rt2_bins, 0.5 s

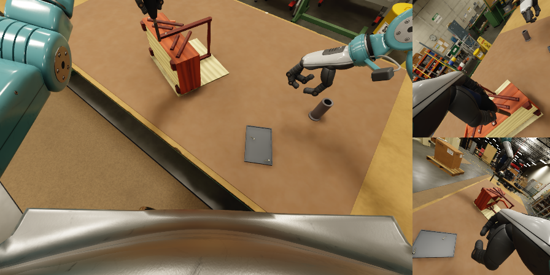R 482 -253 968, -13 9 -99, 61 79 0, 5, tips 18 33 106, 18 62 107, 6 44 74. L 683 160 1084, 10 2 -99, -57 82 -4, 24, tips 19 -17 125, 24 -58 126, 6 -55 125. Base. Camera 128 1 1354, 46 1 -89, 2 -100 0

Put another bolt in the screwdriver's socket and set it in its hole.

0 120 147 112 131 133 199 242 128 128 128 128 128 128 128 128 128 108 99 131 128 128 100 230 128 128 128 128 128 128 128 128 128 128 128 128
